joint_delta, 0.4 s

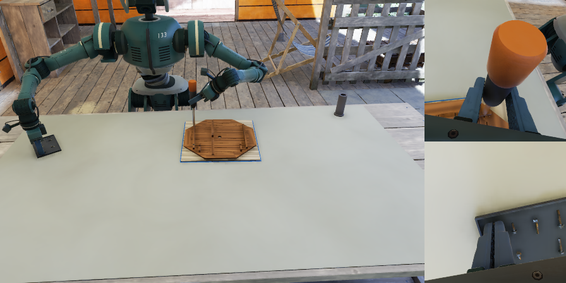R joints 56 66 -64 82 -102 83 -108, 465 -454 16, 0 1 -100, -85 -52 0, 2. L joints 25 61 -21 116 -60 89 -68, 323 190 159, -28 -76 -59, -94 35 0, 29. Torso joints 322. Base. Camera 1610 221 793, -83 3 -55, 5 100 -1

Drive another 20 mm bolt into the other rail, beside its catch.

R500499500499500501500498 L497499498500494498496471 B500500500
